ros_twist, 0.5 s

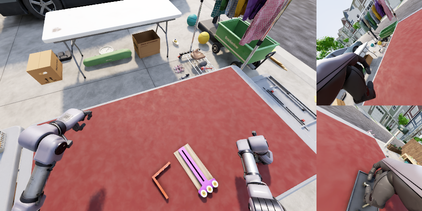R 395 -612 768, 0 0 -100, -33 -94 0, 6, tips 16 31 109, 22 61 110, 5 43 74, -11 40 66, -27 38 60. L 509 359 1028, 26 0 -97, -91 35 -24, 9, tips 16 -29 108, 22 -63 110, 5 -43 74, -11 -40 66, -27 -37 59. Base. Head 0 58. Camera 229 0 1627, 53 0 -85, 0 -100 0

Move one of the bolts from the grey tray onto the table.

right_twist: {linear: {x: -0.001, y: 0.000, z: -0.014}, angular: {x: 0.00, y: 0.00, z: 0.00}}
right_gripper: {position: 0.005}
right_thumb: {thumb_x: 0.000, thumb_y: 0.000, thumb_z: 0.000}
right_index: {index_x: 0.000, index_y: 0.000, index_z: 0.000}
right_middle: {middle_x: 0.000, middle_y: 0.000, middle_z: 0.000}
right_ring: {ring_x: 0.000, ring_y: 0.000, ring_z: 0.000}
right_little: {little_x: 0.000, little_y: 0.000, little_z: 0.000}
left_twist: {linear: {x: 0.000, y: 0.000, z: 0.000}, angular: {x: 0.00, y: 0.00, z: 0.00}}
left_gripper: {position: 0.009}
left_thumb: {thumb_x: 0.000, thumb_y: 0.000, thumb_z: 0.000}
left_index: {index_x: 0.000, index_y: 0.000, index_z: 0.000}
left_middle: {middle_x: 0.000, middle_y: 0.000, middle_z: 0.000}
left_ring: {ring_x: 0.000, ring_y: 0.000, ring_z: 0.000}
left_little: {little_x: 0.000, little_y: 0.000, little_z: 0.000}
cmd_vel: {linear: {x: 0.000, y: 0.000}, angular: {z: 0.000}}
head: {pan: 0.00, tilt: 0.00}
